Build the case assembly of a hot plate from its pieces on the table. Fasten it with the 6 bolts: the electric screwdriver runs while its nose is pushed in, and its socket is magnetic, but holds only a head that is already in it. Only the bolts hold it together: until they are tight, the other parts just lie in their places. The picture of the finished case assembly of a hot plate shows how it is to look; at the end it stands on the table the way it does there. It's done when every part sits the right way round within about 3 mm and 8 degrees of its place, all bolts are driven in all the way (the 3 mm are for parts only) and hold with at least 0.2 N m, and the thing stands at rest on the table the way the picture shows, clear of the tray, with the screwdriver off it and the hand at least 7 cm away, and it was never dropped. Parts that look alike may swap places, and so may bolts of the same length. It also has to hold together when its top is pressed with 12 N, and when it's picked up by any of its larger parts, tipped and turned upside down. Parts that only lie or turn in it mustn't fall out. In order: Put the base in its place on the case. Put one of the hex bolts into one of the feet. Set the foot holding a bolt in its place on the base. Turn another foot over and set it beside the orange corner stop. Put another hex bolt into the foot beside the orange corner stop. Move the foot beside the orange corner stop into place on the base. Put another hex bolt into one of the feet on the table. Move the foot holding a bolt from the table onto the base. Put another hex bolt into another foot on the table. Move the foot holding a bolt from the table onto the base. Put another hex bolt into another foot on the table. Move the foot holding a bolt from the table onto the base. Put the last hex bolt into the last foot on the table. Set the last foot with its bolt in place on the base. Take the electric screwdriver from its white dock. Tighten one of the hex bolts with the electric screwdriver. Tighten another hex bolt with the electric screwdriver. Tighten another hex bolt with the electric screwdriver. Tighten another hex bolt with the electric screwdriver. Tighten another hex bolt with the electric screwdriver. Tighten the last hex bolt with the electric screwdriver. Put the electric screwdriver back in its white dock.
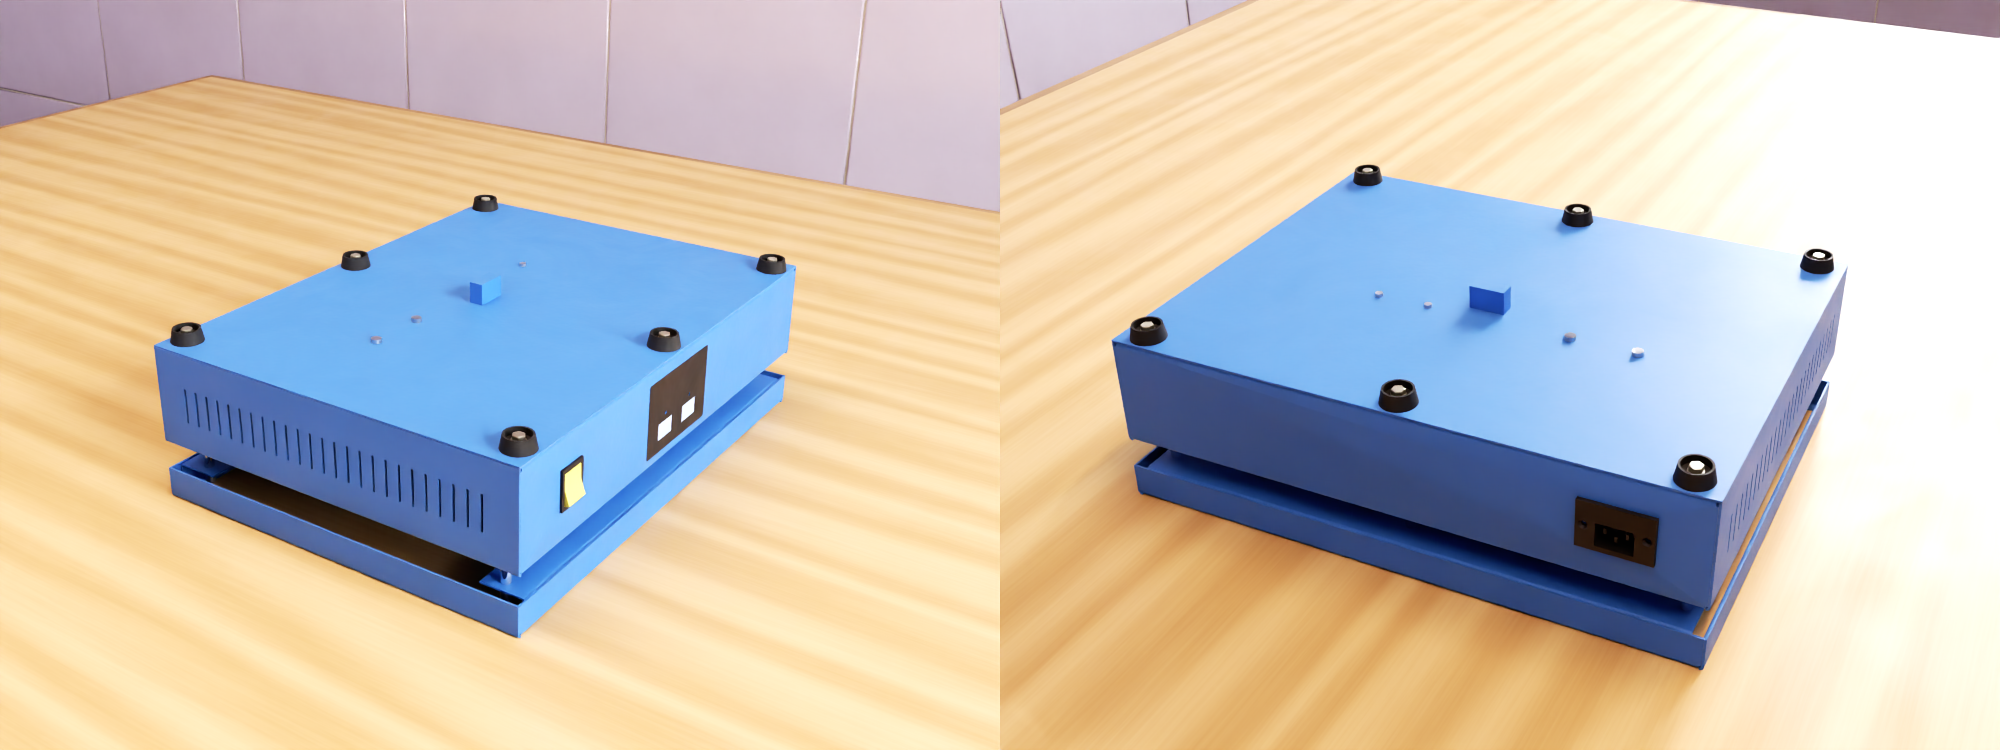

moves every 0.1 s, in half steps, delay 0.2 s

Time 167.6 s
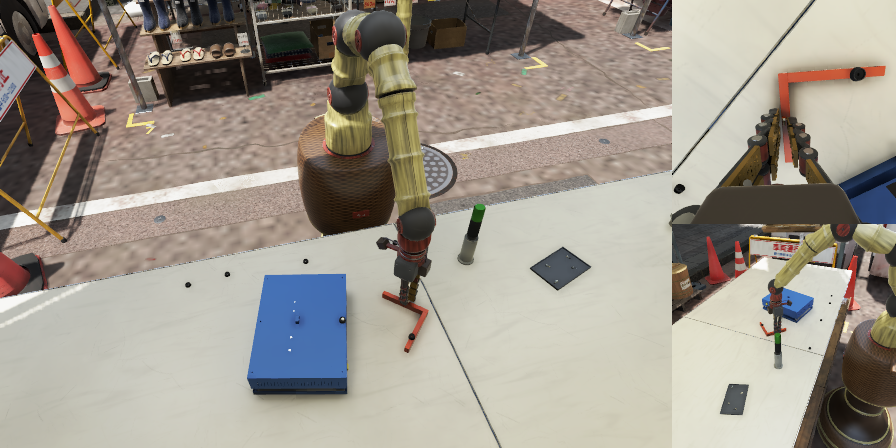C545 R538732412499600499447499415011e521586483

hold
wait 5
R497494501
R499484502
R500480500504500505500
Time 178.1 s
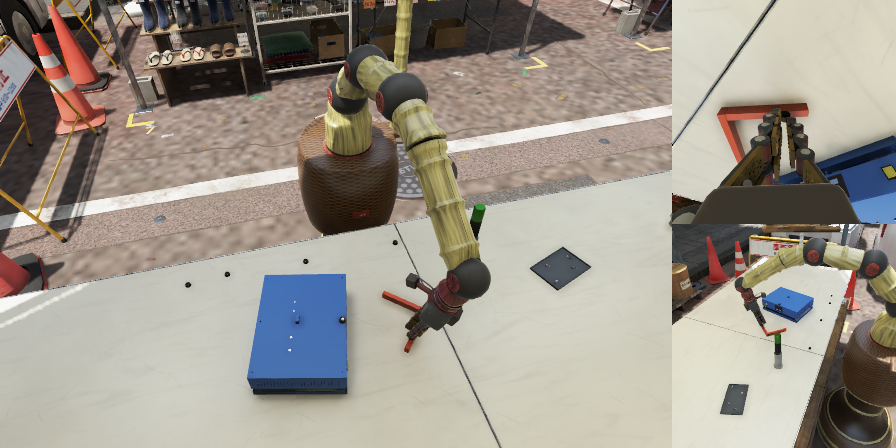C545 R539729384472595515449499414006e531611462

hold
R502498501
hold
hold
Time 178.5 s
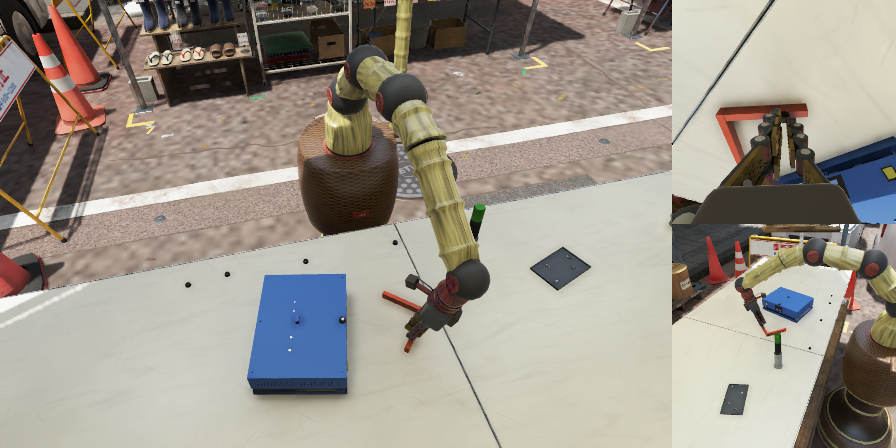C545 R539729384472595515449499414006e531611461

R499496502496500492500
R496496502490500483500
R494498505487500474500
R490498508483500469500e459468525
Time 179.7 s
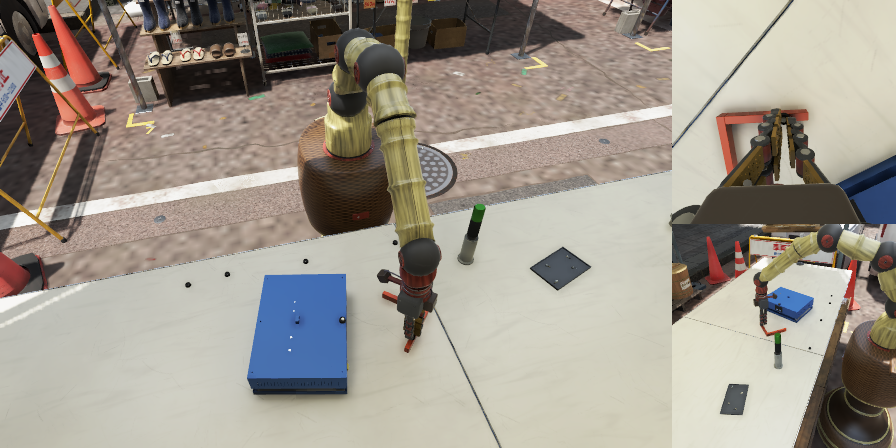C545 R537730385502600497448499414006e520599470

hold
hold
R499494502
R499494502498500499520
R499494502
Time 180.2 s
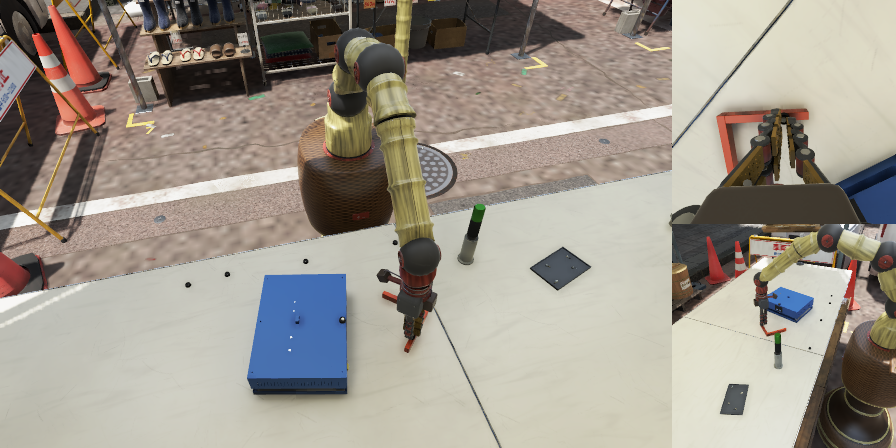C545 R537730385502600497448499414006e520598471

hold
hold
hold
hold
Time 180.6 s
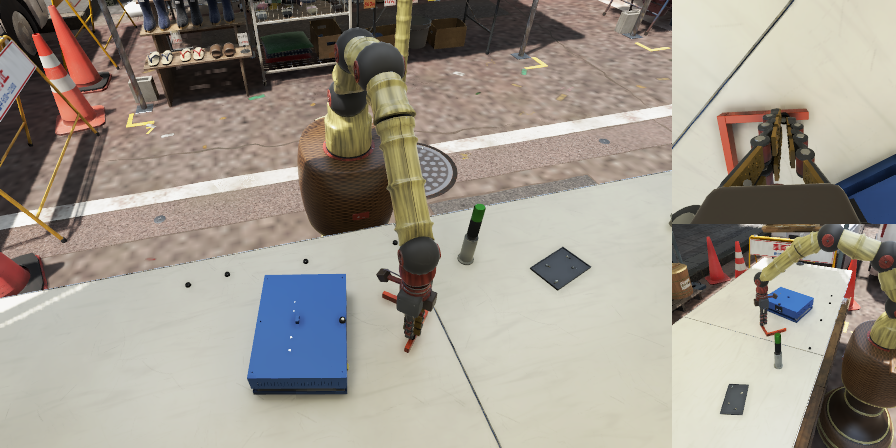C545 R537730385502600497448498414009e520598471

hold
hold
R500496500502500501500
R504500498504500505500
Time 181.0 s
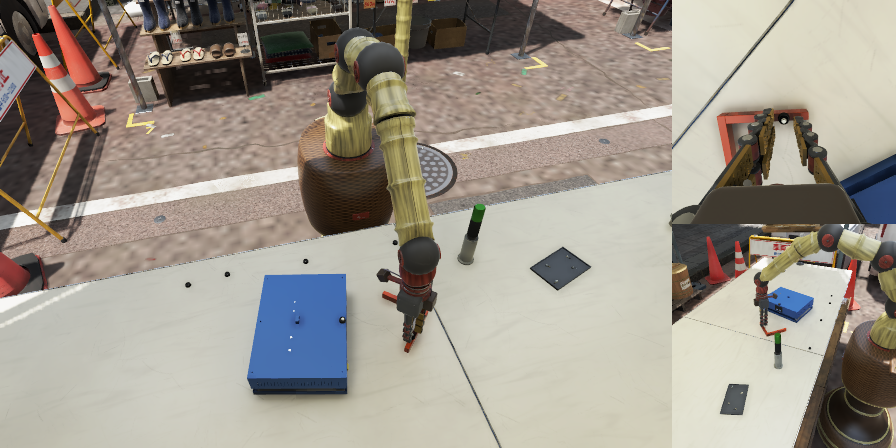C545 R537730385502600497448498414026e520598471

R505504496504500505500
R503506499
R500502500
hold
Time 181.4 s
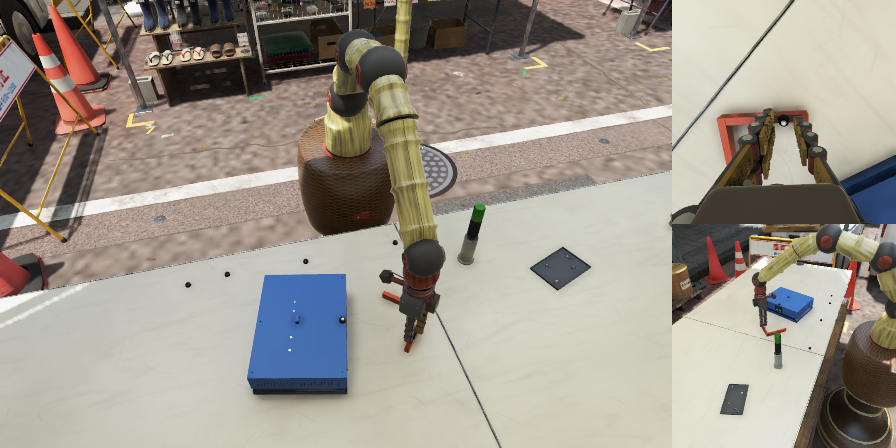C545 R538731384499600499448499414026e521600469

R498498503
hold
hold
hold
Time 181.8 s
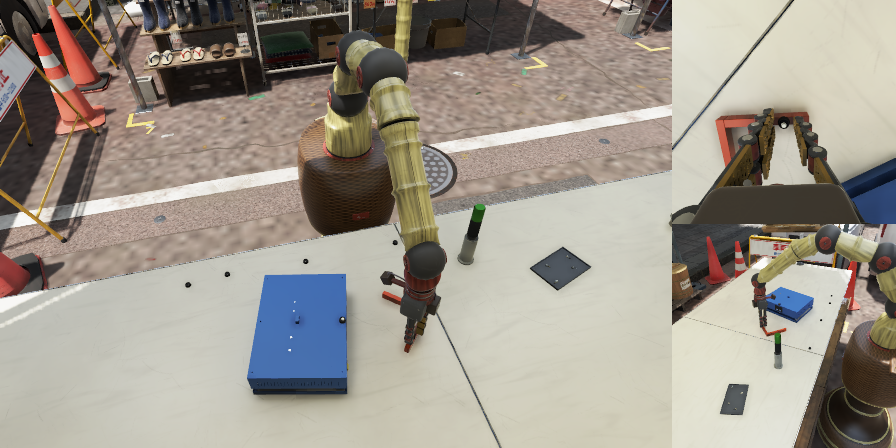C545 R538731384499600499448499414026e521600469

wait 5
R497496501500500500486
hold
hold
hold
hold
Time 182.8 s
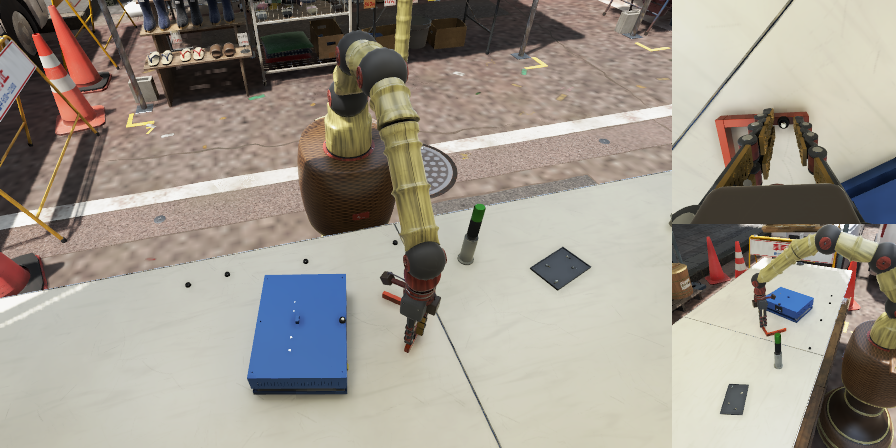C545 R538731384499600499448499414026e521600469

hold
hold
hold
hold
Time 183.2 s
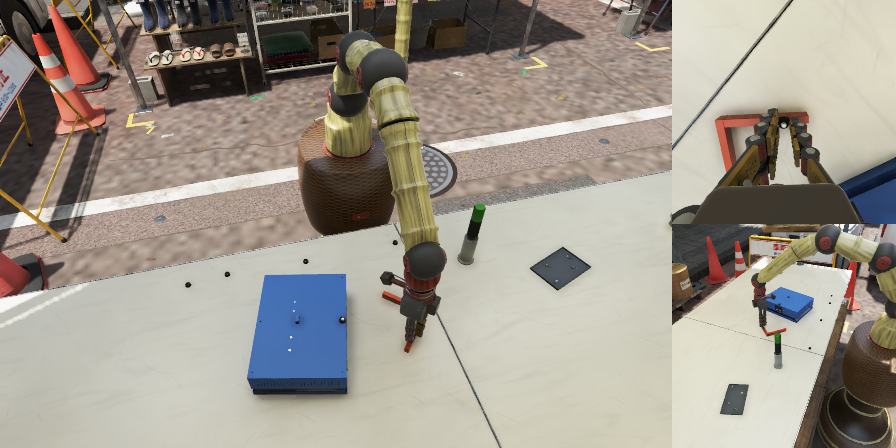C545 R538731384499600499448499414014e521600469

hold
hold
hold
hold
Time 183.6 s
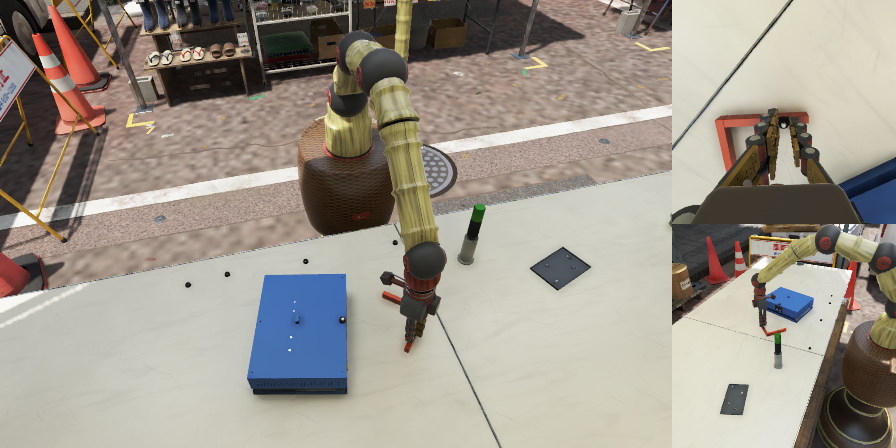C545 R538731384499600499448499414014e521600469

hold
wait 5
R499490502
R499480502
R488464492
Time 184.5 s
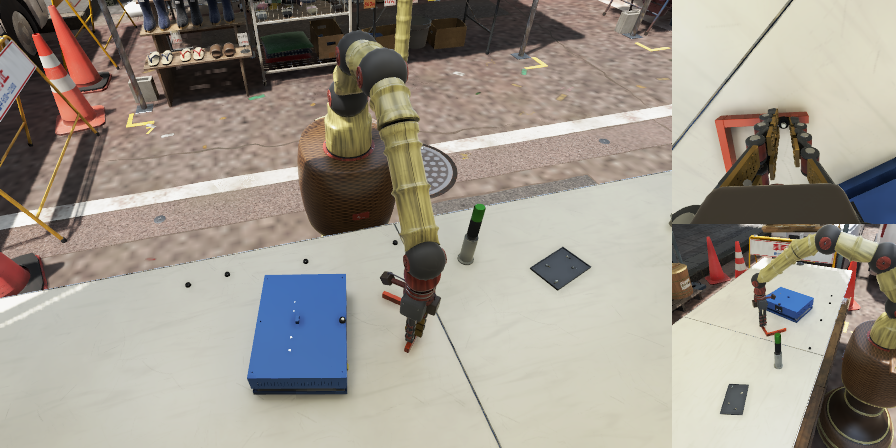C545 R538731384499600499448499414014e521600469

R475452483
R453448465
R434456455
R422462444
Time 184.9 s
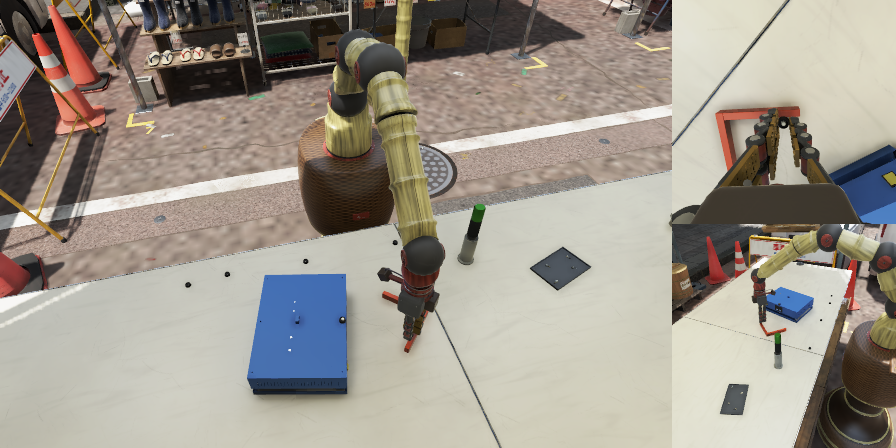C545 R534723381499600499448499414014e518597470

R419466442
R418464439
R417462440
R417460440
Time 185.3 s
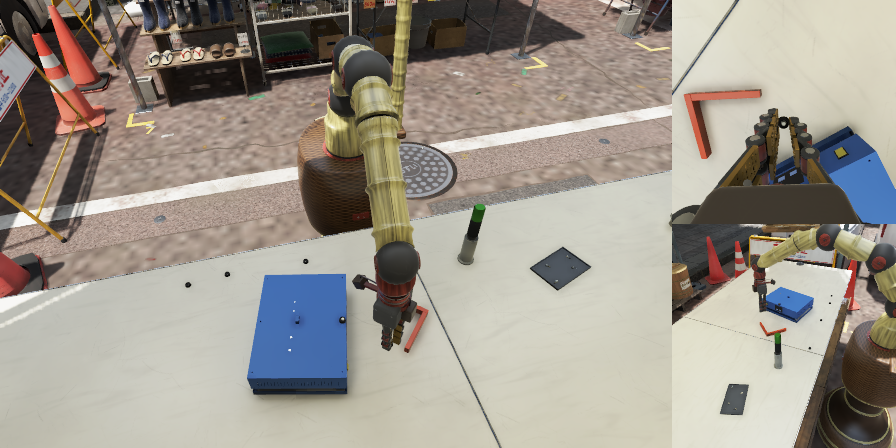C545 R520717370500600499448499414014e513600466

R419460442
R427470447
R439482455
R459498472
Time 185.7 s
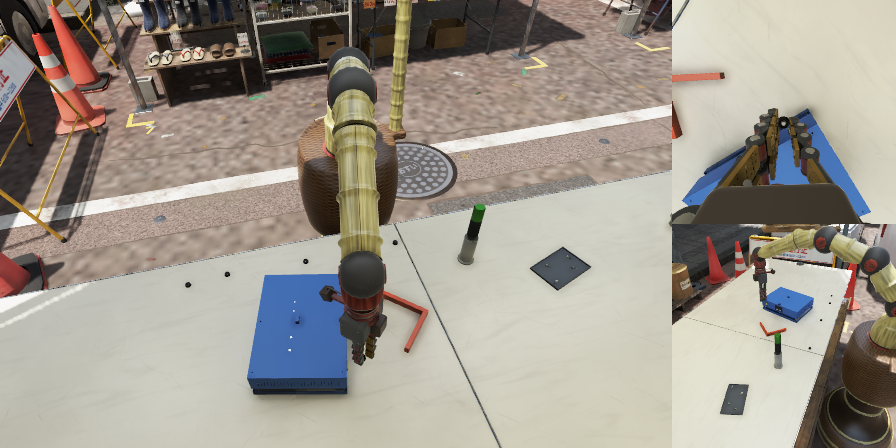C545 R502709357500600500448499414014e503608458

R479508485
R494508498
hold
hold
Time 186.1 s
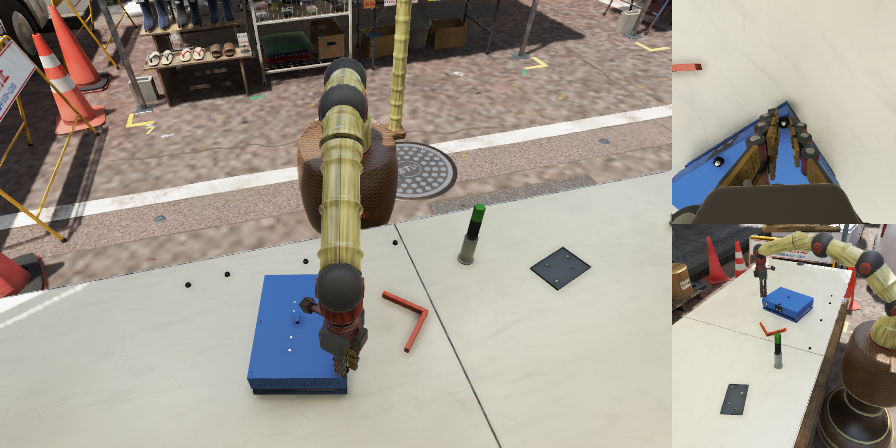C545 R496711352500600500448500414014e500613455

hold
hold
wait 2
R501496503
hold
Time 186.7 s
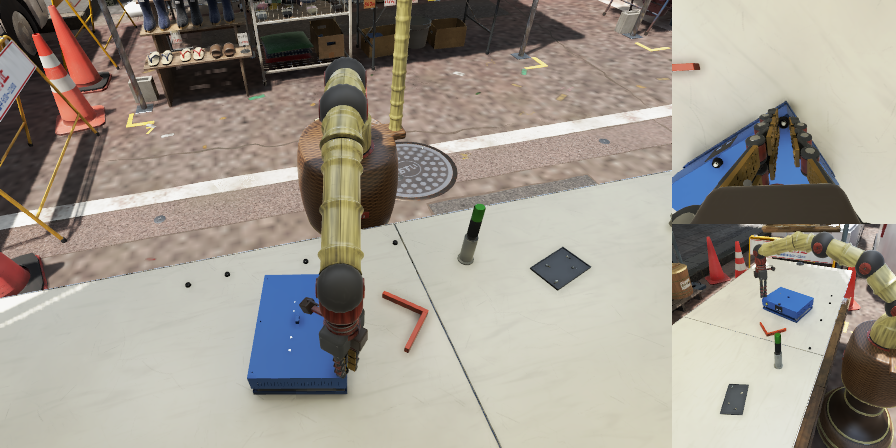C545 R496711352499600499448499414014e500613455

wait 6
R498500506
R497504508
R493506510
R493506510
R494504508
R498504506
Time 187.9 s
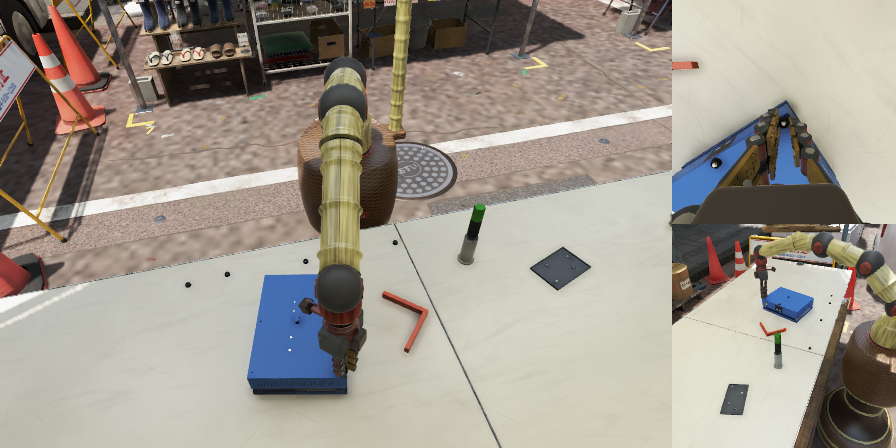C545 R495712353499600499448499414014e499612455

R501502503
R501504503
R502502501499500502500
hold
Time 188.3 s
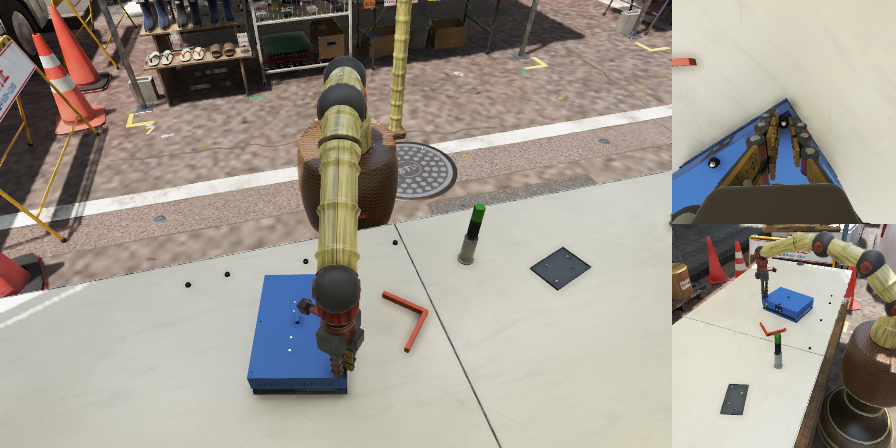C545 R494713354499600499448499414014e499613455

R503498502
R504498505
R501498506
R498498506
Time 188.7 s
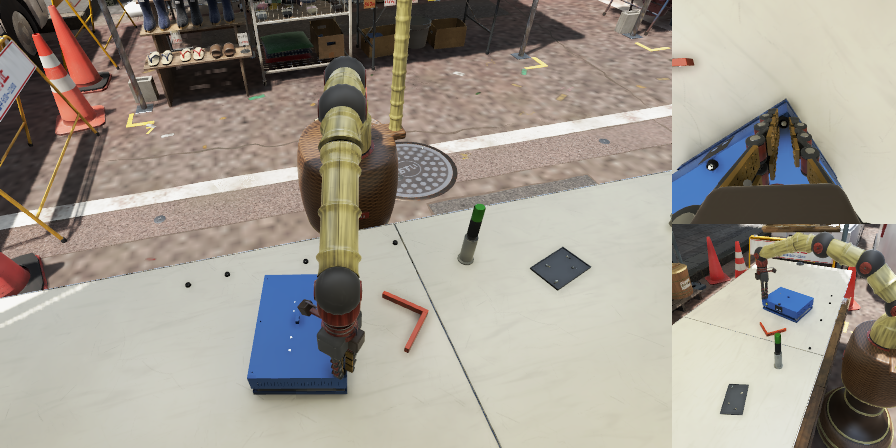C545 R494714353499600499448498414014e499613455

R496496502
R497496501
R498496499
R500496500
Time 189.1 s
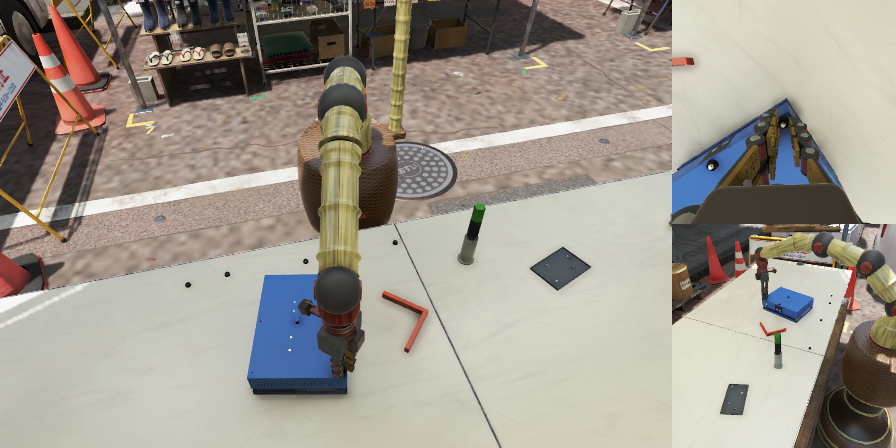C545 R494714354499600499448498414014e499613455

R502496501
R504498505
R503498507
hold
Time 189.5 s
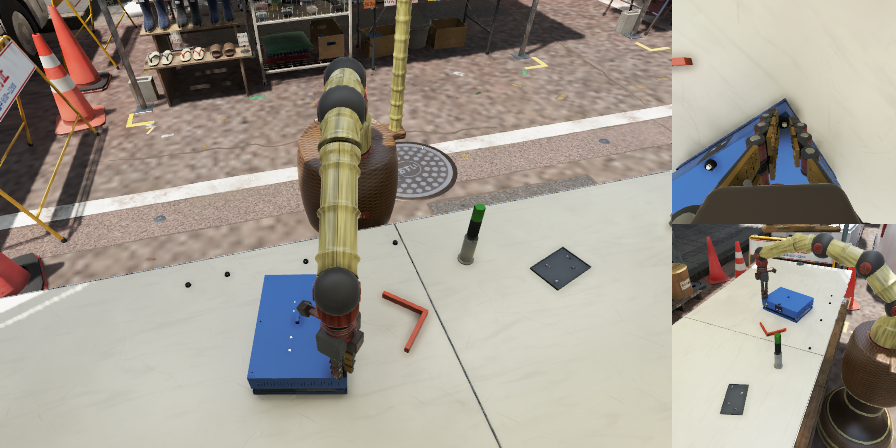C545 R494714353499600499448498414014e499613455

R499500504
hold
hold
hold
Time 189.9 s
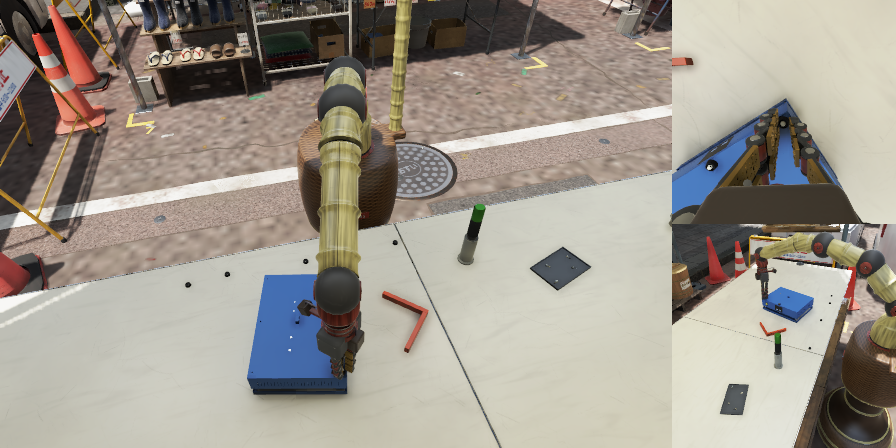C545 R494714354499600499448498414014e499613455

hold
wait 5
R501496503
R501494503
R502492504
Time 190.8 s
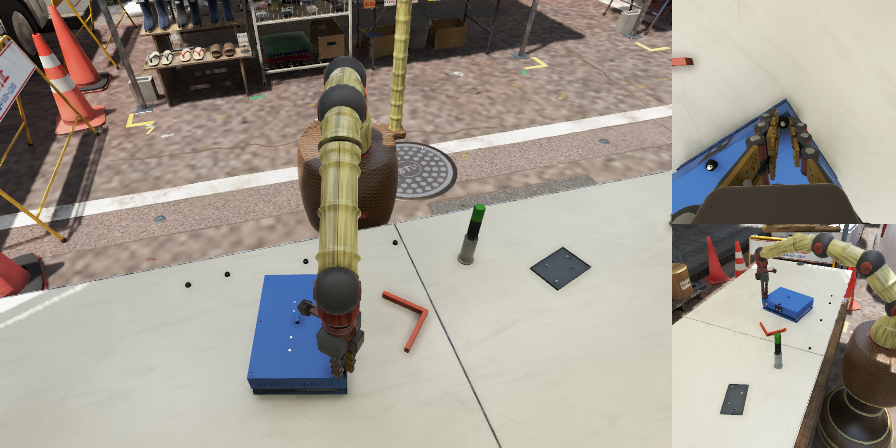C545 R494714354499600499448498414014e499613455

R504494505
hold
R501498506
R498496506
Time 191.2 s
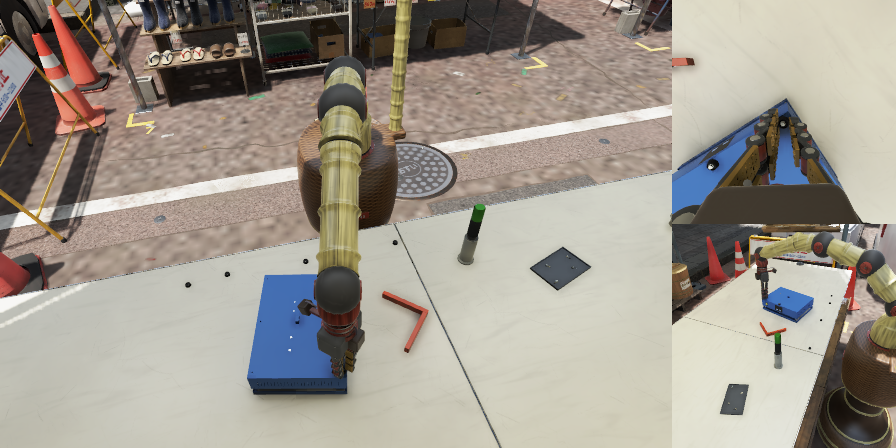C545 R494714354499600499448498414014e499612455

R497496505
R496496502
R497496501
R500496500
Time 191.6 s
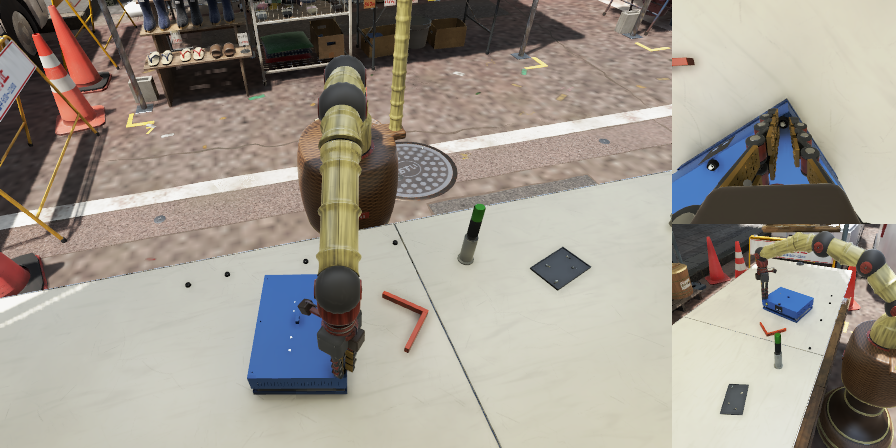C545 R494714354499600499448498414014e499612456

R503496502
R502498504
R502500504
hold
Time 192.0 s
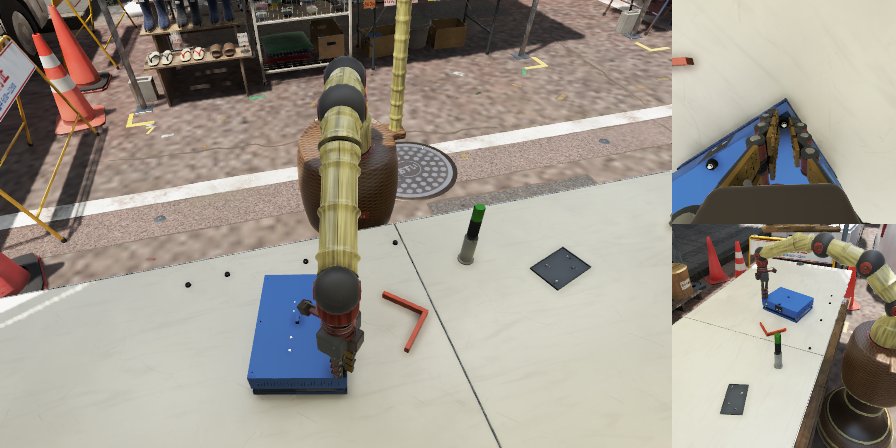C545 R494714354499600499448498414014e499613455

hold
hold
hold
hold
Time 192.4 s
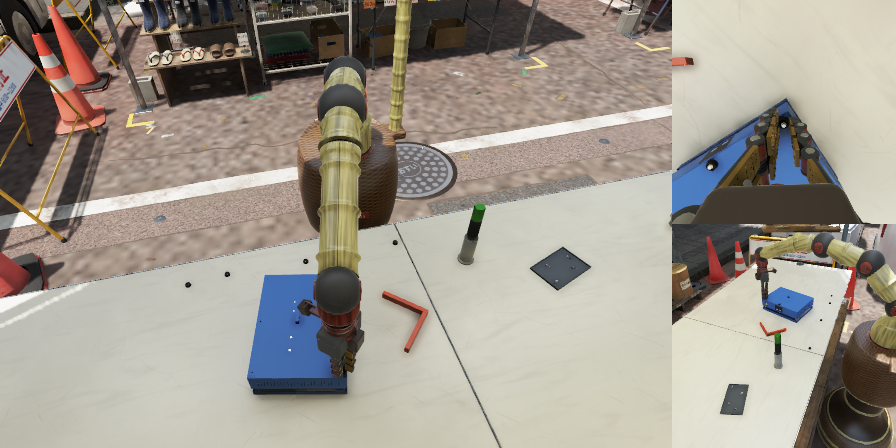C545 R494714354499600499448498414014e499613455

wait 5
R501498503501500498511
hold
R501498503500500500500
hold
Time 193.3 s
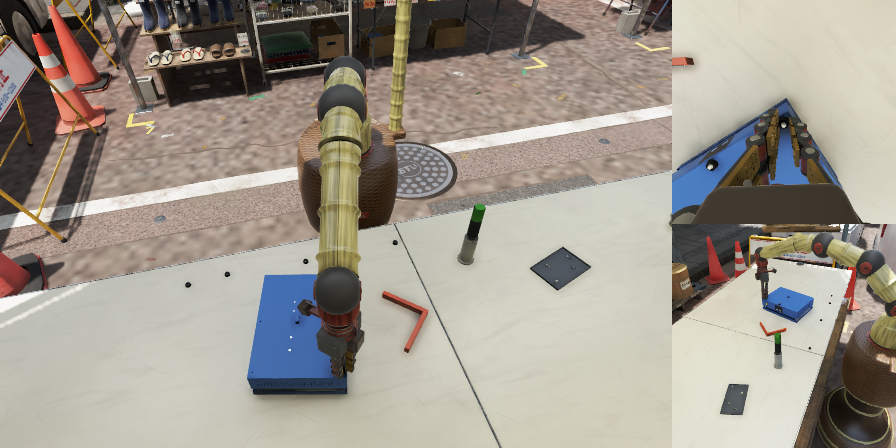C545 R494714354499600499448499414014e499613455

hold
hold
hold
hold
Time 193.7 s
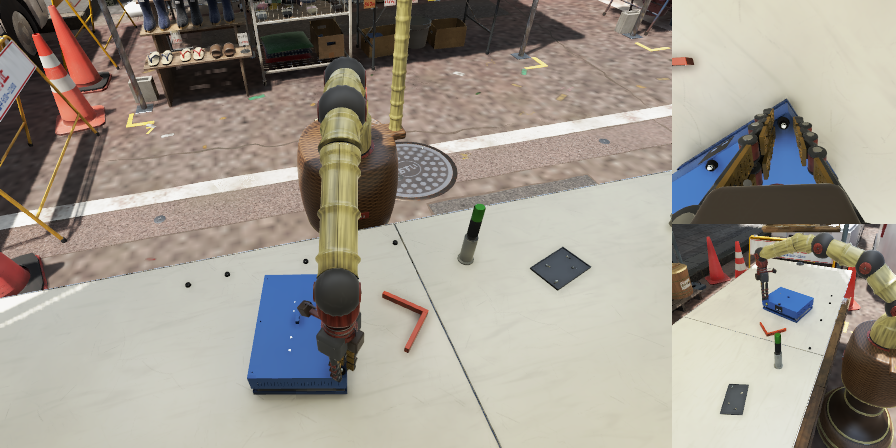C545 R494715354499600499448499414025e499613455

hold
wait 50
R502486504
R504476505500498500486
R520466516500492500500
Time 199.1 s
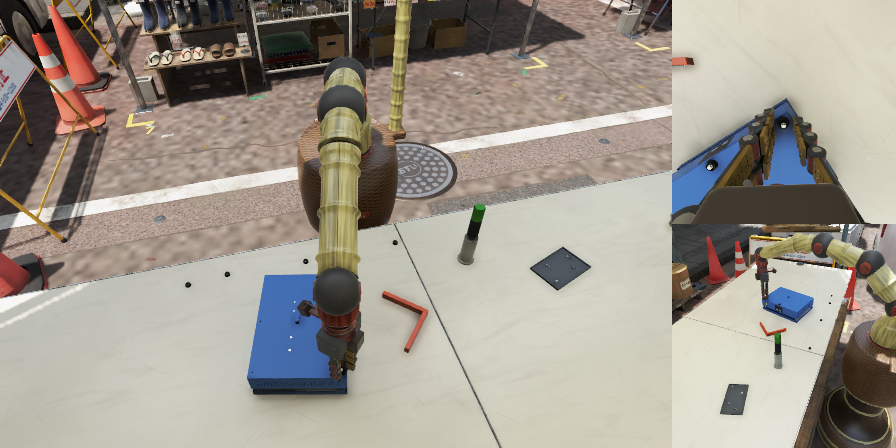C545 R494714354499600499448499414025e499613455

R539468532500482500500
R569478548500472500500
R588492556500464500500
R601504562500458500500
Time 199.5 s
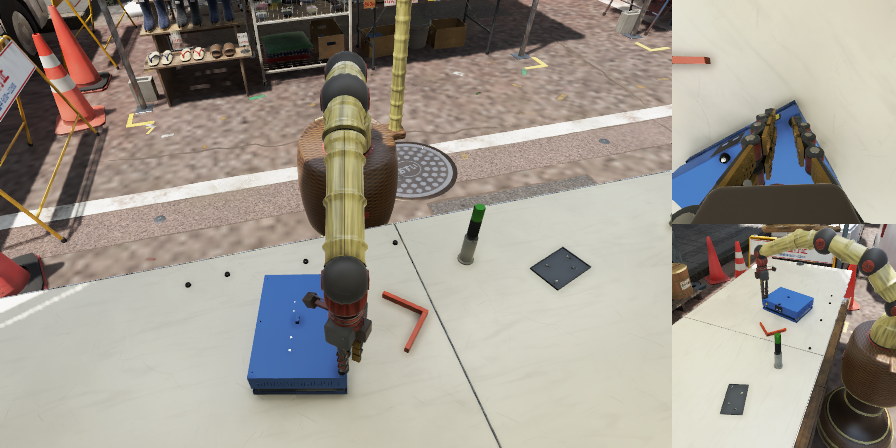C545 R501709358499600499458498409012e503605460

R598508563500458500500
R597508564500458500500
R595508563503458499500
R594506565503456499500
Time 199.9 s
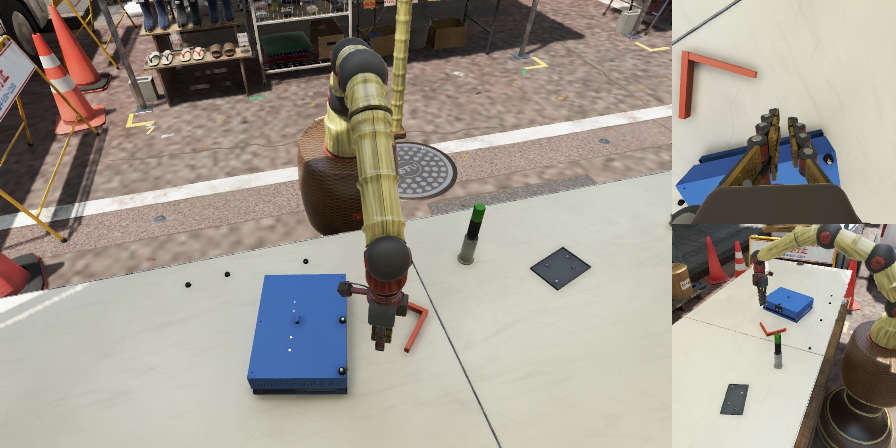C545 R519711369499600498482498402011e510599465

R591506565501456498500
R590506567501456498500
R591504565501456498500
R592506564500456500500
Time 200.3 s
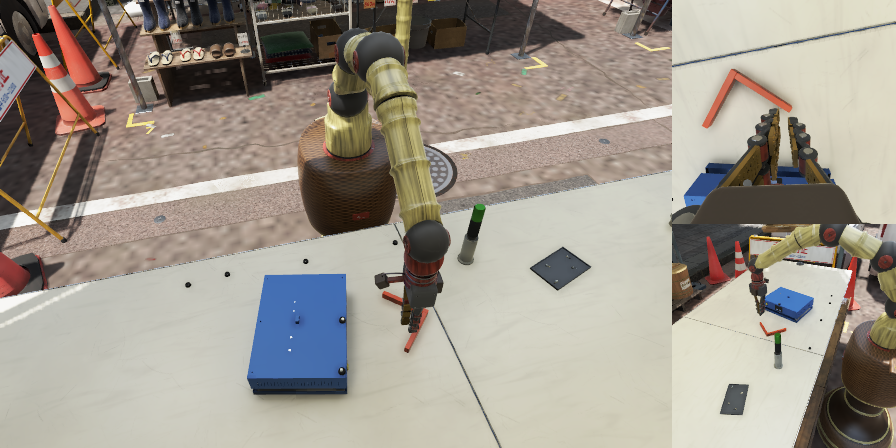C545 R541713383499600498517499401011e521592474

R592506564500456500500
R591508565501456498500
R592506564501456498500
R591508562501456498500
